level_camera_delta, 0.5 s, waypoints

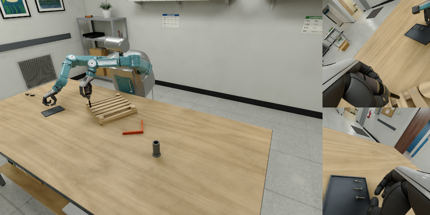R -895 734 1358, -2 97 -25, -99 -6 -16, 1, tips 18 35 106, 18 59 108, 6 43 74. L -540 597 1277, 8 99 6, 63 -10 77, 25, tips 19 -28 123, 24 -67 125, 6 -68 124. Base. Camera 761, -1 49 87, 100 2 0

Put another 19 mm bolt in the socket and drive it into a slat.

R502508488500508500499t500500500i500500500m500500500 L500499500499500500485t501467486i497516496m500515494 B500500500
